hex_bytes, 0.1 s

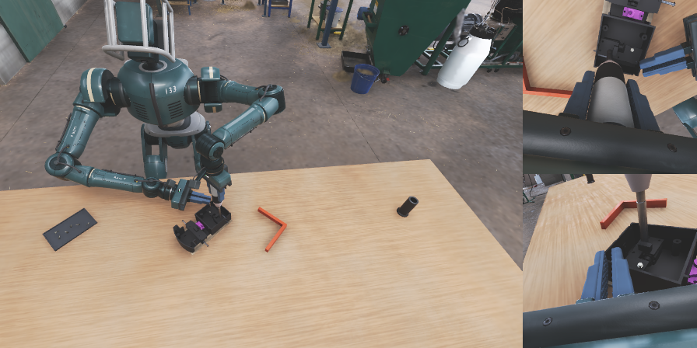R -157 796 548, 98 20 -9, -9 0 -100, 7. L -108 682 496, 2 100 -3, -73 3 68, 37. Base. Camera 863, 5 75 65, 100 -6 0

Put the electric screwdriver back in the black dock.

800800800800800800EBF800800800800800800FD0800800800
